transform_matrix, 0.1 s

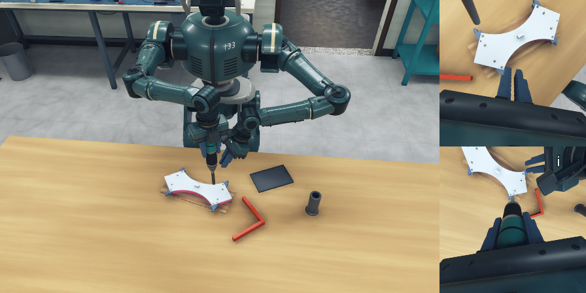R 509 40 297, -1 0 -100, -50 87 1, 36. L 410 64 131, 20 -43 -88, -85 -52 6, 7. Base. Camera 1281 192 1123, -69 -11 -72, -12 99 -4
right matrix: -0.868 -0.496 -0.009 0.509 -0.496 0.868 0.003 0.040 0.006 0.008 -1.000 0.297; gripper: 0.036
left matrix: 0.485 -0.850 0.204 0.410 -0.737 -0.523 -0.427 0.064 0.470 0.057 -0.881 0.131; gripper: 0.007
base: 0.000 0.000 0.000

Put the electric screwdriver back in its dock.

right matrix: -0.864 -0.504 -0.003 0.512 -0.504 0.864 0.002 0.051 0.001 0.003 -1.000 0.301; gripper: 0.026
left matrix: 0.546 -0.829 0.117 0.406 -0.778 -0.554 -0.295 0.117 0.310 0.070 -0.948 0.140; gripper: 0.009
